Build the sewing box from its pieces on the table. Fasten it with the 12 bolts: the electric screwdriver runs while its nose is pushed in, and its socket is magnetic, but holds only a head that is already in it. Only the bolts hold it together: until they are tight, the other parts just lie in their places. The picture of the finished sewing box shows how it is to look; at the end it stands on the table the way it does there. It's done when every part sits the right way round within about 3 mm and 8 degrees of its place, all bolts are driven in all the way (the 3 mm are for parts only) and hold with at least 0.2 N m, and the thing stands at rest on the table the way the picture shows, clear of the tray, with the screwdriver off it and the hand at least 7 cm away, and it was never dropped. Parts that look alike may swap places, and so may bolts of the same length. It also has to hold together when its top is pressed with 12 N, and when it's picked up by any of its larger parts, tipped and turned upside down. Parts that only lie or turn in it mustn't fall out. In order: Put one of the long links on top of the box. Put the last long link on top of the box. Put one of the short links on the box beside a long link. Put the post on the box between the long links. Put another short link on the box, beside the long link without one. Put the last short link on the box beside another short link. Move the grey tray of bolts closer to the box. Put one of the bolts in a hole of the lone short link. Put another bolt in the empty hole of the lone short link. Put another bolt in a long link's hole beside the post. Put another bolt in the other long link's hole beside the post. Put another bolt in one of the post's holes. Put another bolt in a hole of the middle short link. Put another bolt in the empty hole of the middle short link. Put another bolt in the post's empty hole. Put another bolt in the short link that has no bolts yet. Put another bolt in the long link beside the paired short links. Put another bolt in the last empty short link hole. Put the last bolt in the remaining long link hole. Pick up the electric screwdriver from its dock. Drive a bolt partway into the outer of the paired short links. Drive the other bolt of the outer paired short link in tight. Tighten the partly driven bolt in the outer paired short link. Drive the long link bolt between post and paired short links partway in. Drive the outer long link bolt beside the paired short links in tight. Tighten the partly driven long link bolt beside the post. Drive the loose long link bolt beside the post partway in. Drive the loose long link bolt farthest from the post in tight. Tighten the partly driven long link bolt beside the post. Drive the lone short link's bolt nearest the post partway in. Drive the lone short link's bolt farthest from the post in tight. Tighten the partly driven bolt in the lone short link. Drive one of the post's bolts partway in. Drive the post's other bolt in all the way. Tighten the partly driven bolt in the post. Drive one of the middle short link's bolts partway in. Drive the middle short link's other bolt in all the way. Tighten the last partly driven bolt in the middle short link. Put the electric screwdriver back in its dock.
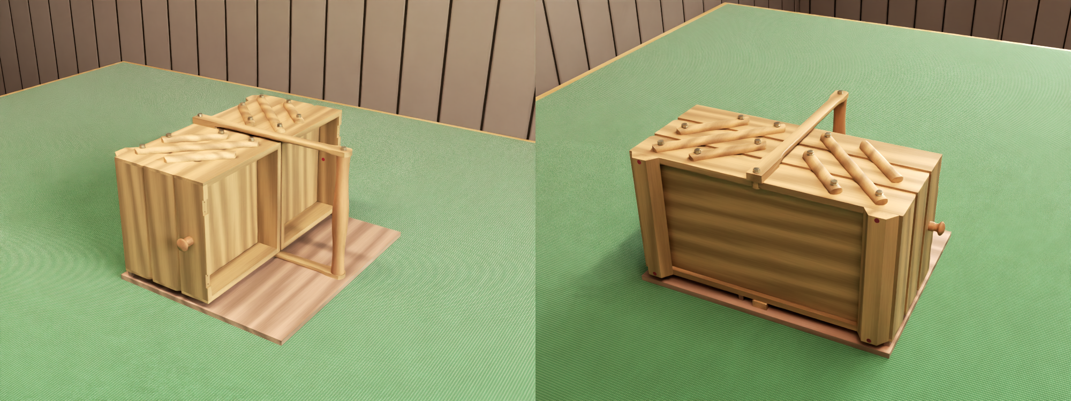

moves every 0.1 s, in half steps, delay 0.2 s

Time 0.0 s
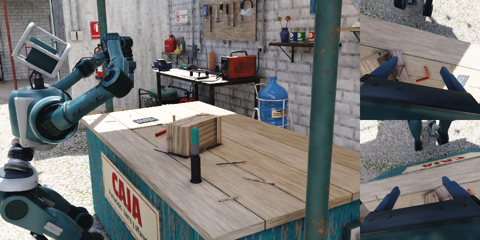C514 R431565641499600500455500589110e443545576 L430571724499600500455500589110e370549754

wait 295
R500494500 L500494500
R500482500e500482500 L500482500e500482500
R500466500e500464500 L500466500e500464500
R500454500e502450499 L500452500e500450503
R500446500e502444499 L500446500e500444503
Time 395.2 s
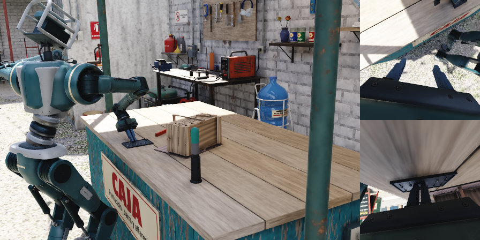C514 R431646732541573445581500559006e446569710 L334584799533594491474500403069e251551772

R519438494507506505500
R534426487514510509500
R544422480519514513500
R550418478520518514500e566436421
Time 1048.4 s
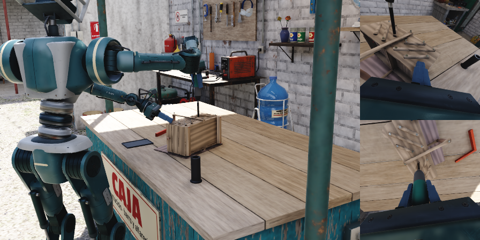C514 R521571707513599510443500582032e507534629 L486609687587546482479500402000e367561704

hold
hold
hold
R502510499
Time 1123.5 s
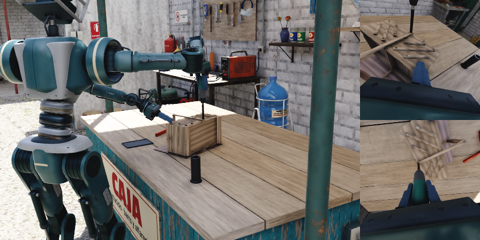C514 R526571693513599510443500582032e510532614 L486609687587546482479500402000e367561704

hold
hold
hold
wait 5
R502506499
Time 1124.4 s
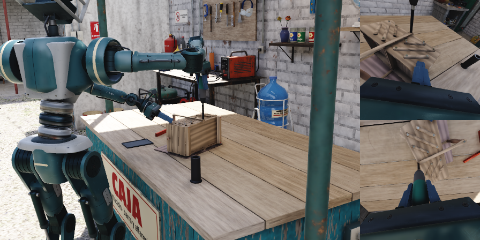C514 R526571693513599510443499582032e510532614 L486609687587546482479500402000e367561704

R502498499
R502496499
hold
R501506502
R500512500
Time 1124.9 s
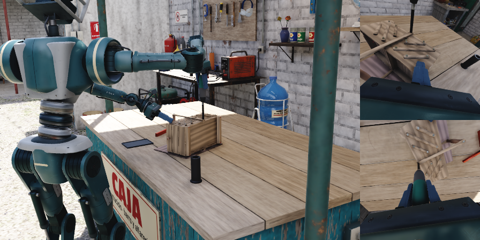C514 R526570692513599510443499582032e510531614 L486609687587546482479500402000e367561704

R502514499
R502514499
R502514499
hold
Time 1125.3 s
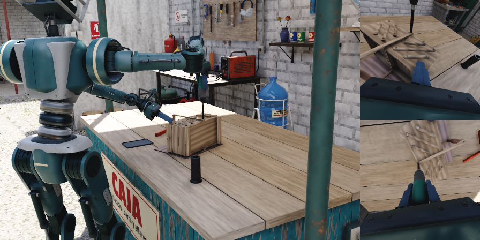C514 R526571692513599510442499582032e510532614 L486609687587546482479500402000e367561704

hold
hold
R501504502
R500498500
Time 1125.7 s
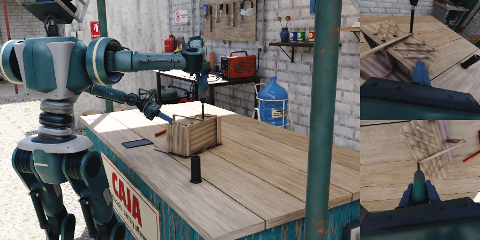C514 R526571692513599510443499582032e510532614 L486609687587546482479500402000e367561704

R500496500
hold
R500506500
R500512500
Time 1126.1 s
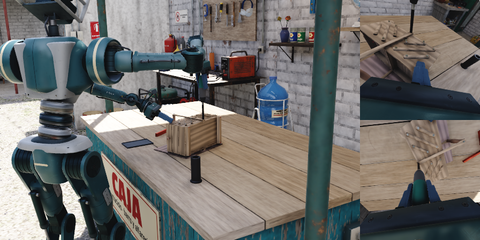C514 R526570692513599510443499582032e510531614 L486609687587546482479500402000e367561704

R500514500
R500516500
hold
hold
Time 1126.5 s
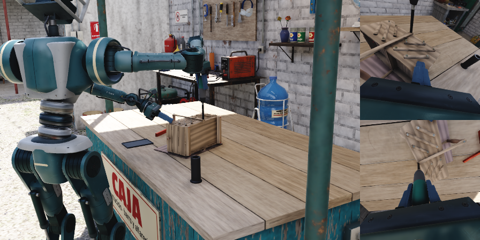C514 R526571692513599510442500582032e510532614 L486609687587546482479500402000e367561704

hold
hold
hold
hold
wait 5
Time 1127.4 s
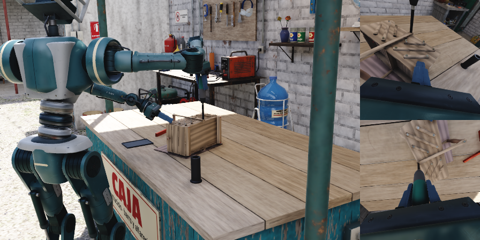C514 R526571692514599510443500582032e510532614 L486609687587546482479500402000e367561704

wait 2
R500508500
R500482500
R500456500
R497452503
R489462509
R475484527
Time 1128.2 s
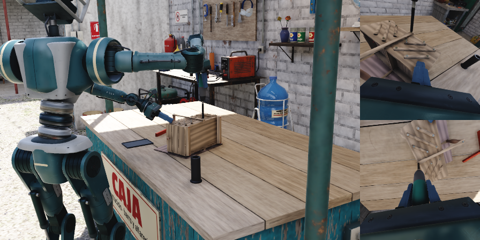C514 R526566692513599509443500582032e510530615 L486609687587546482479500402000e367561704

R460496545
R441502560
R430502563
R429502565
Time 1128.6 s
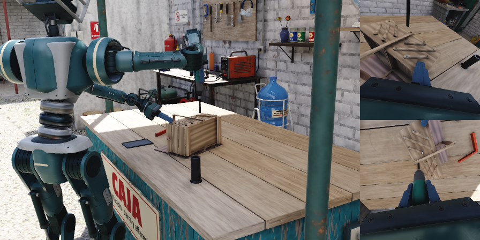C514 R520563699513599509443500582032e508530624 L486609687587546482479500402000e367561704

R430504566
R430506566
R433506563
R439506558
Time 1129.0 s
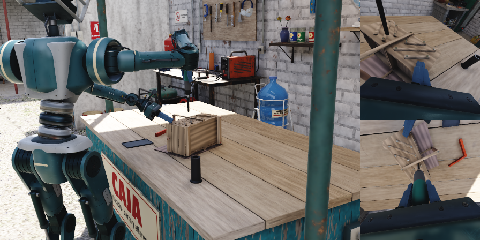C514 R505565713513599509443500582032e504531638 L486609687587546482479500402000e367561704

R447504552
R461502537
R476498524
R491498511
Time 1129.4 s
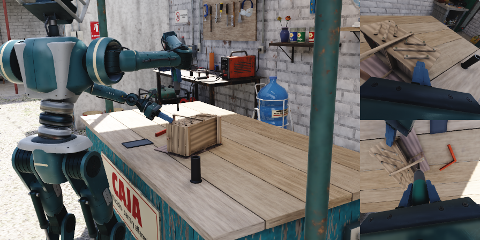C514 R493566725513599509443500582032e498531650 L486609687587546482479500402000e367561704

R497498503
hold
hold
hold
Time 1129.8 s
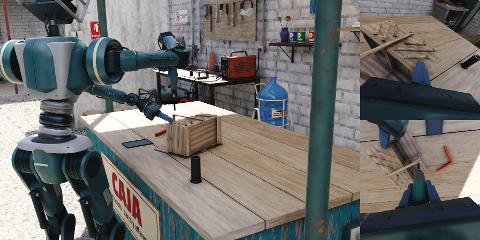C514 R491566727513599509443500582032e497531651 L486609687587546482479500402000e367561704

hold
hold
hold
hold
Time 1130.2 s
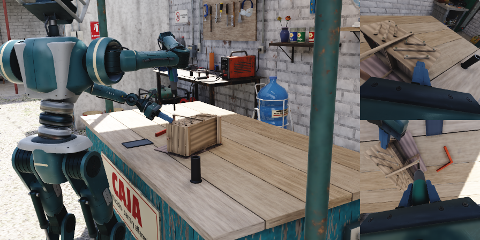C514 R491566727513599509443500582032e497531651 L486609687587546482479500402000e367561704

hold
hold
hold
hold
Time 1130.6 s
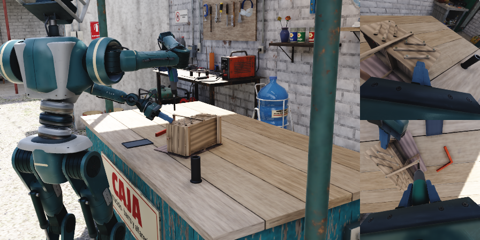C514 R491566727513599509443500582032e497531651 L486609687587546482479500402000e367561704

hold
hold
hold
hold
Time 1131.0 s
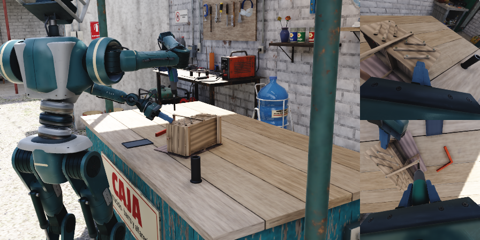C514 R491566727513599509443500582032e497531651 L486609687587546482479500402000e367561704

hold
hold
hold
hold
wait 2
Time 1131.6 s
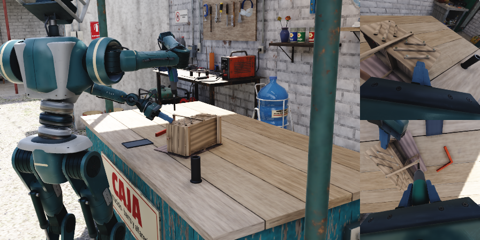C514 R491566727513599509443500582032e497531651 L486609687587546482479500402000e367561704

hold
hold
hold
hold
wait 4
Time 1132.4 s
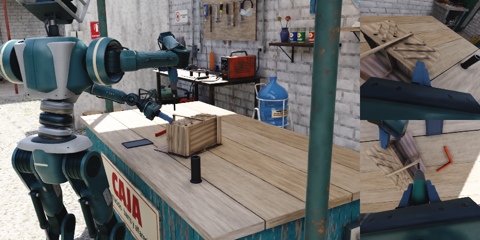C514 R491566727513599509443500582032e497531651 L486609687587546482479500402000e367561704

hold
hold
hold
hold
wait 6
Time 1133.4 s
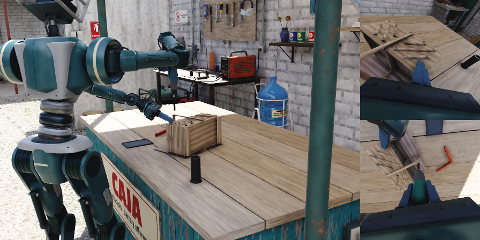C514 R491566727513599509443500582032e497531651 L486609687587546482479500402000e367561704

hold
R496504498
R495512497
R495516497
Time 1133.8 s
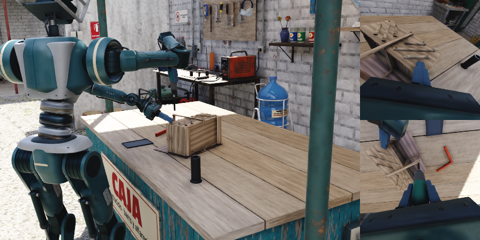C514 R491566727513599509443500582032e497531651 L486609687587546482479500402000e367561704

R497514497
R497508497
R500504497
R499502498
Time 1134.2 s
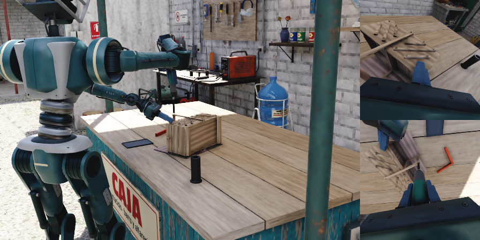C514 R490569726513599509443500582032e497532650 L486609687587546482479500402000e367561704

R500504500
hold
R500504500
R500506500
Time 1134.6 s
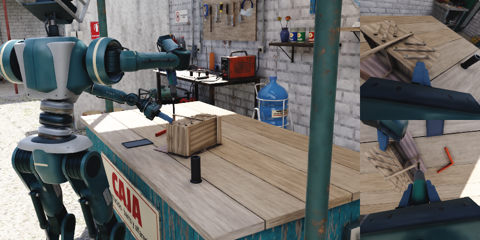C514 R490570726513599510443500582032e498532650 L486609687587546482479500402000e367561704

R500508500
hold
R500508500
R500510500
R500514500
R501514502
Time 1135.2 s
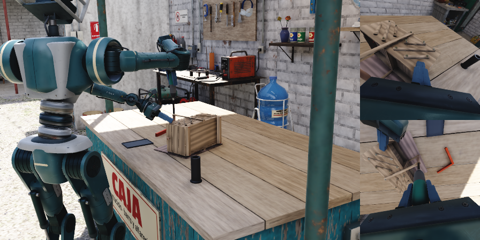C514 R489570726514599510443500582032e497533650 L486609687587546482479500402000e367561704

R501516502
hold
hold
hold
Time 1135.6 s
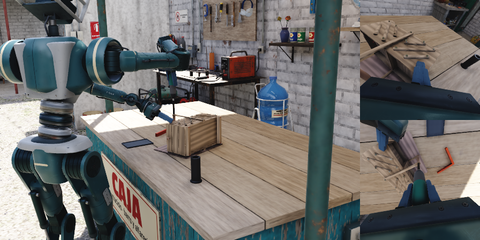C514 R490571726514599510442500582032e497533650 L486609687587546482479500402000e367561704

R500510500
hold
hold
hold
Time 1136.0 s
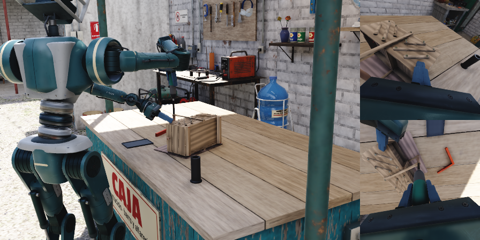C514 R489571726514599510443500582032e498533650 L486609687587546482479500402000e367561704

hold
hold
R501512502
hold
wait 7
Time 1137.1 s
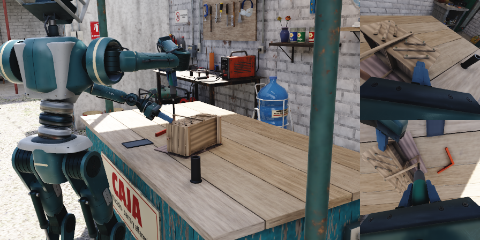C514 R490571726514599509443500582032e497533650 L486609687587546482479500402000e367561704

hold
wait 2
R500510500
R501502502
R501496502
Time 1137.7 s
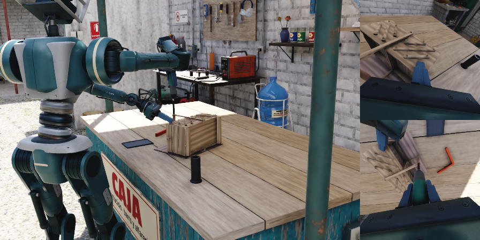C514 R490571726514599509443500582032e497533650 L486609687587546482479500402000e367561704

R501498502
hold
R500508500
R500512500
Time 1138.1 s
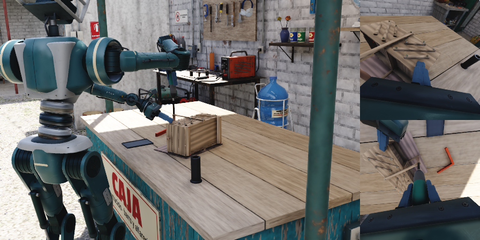C514 R490570726513599509443500582032e497533650 L486609687587546482479500402000e367561704

R502516499
R502516499
hold
hold
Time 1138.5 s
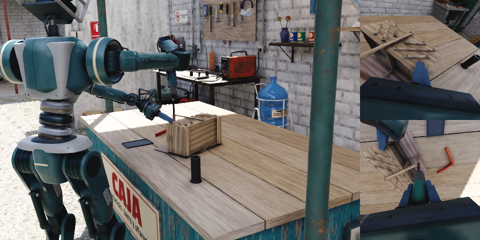C514 R490571726513599510442500582032e498533650 L486609687587546482479500402000e367561704

hold
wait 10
R501498502
R501470502
R502454499
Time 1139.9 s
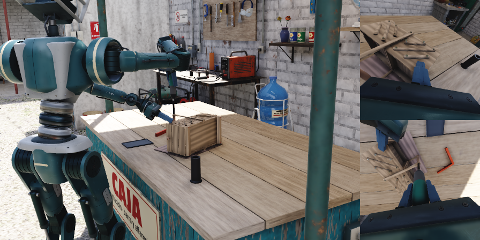C514 R490571726513599510443500582032e498533650 L486609687587546482479500402000e367561704

R503452495
R510472481
R523490459
R533500437
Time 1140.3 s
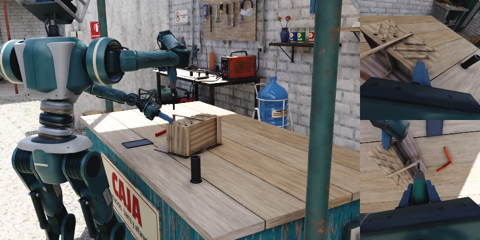C514 R491563724513599509443500582032e498530649 L486609687587546482479500402000e367561704

R538502422
R541502416
R543502415
R545502415
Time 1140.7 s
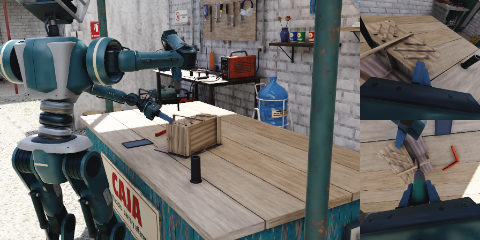C514 R498564709513599510443500582032e505531634 L486609687587546482479500402000e367561704

R547502417
R548502421
R542502429
R532502443
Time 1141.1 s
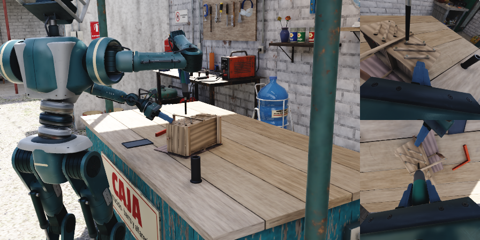C514 R508564692513599510443500582032e510531616 L486609687587546482479500402000e367561704

R522500462
R513498478
hold
hold
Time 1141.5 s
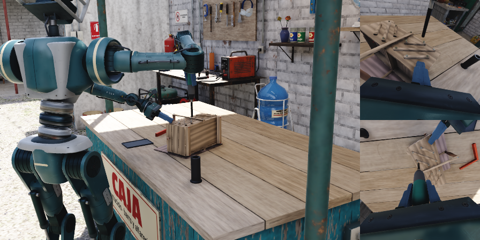C514 R513565683513599510443500582032e510530606 L486609687587546482479500402000e367561704

hold
hold
hold
hold
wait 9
